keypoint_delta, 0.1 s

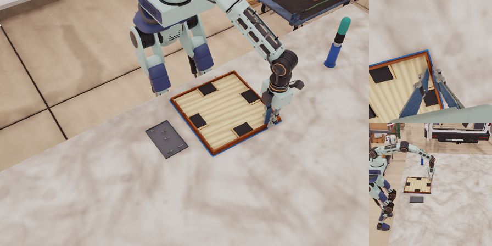R 299 1067 871, 0 100 0, 51 0 -86, 13. Base. Camera 1099, -1 78 63, 100 1 0

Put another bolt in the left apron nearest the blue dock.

R498491500501501501501501501
